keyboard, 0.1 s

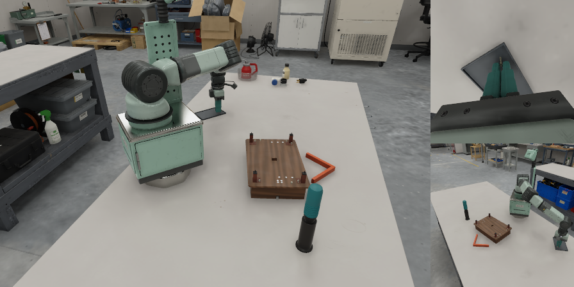R 3 671 1455, 0 100 1, 20 1 -98, 6. Camera 697, -1 52 85, 100 2 0

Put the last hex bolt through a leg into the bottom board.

> d4 r10 s9 e7 x6
